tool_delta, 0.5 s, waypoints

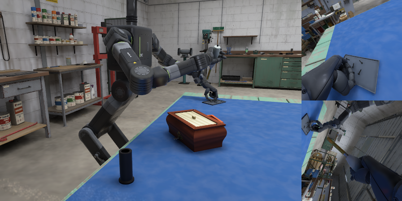R 381 74 1207, 96 7 26, -23 -30 93, 0, tips 18 65 116, 20 79 126, 4 43 122, -12 60 120, -28 86 110. L 433 398 1591, -8 97 -25, -98 -4 18, 0, tips 18 -41 105, 19 -54 107, 7 -45 64, -10 -43 57, -22 -42 51. Base. Camera 401, 0 24 97, 100 1 0

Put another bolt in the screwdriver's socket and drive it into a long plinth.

R500500500500500500500t502523484i500496500m501491495r500500500l500500500 L506500481t502485490i503514490m500500499r499500500l501500499 B500500500
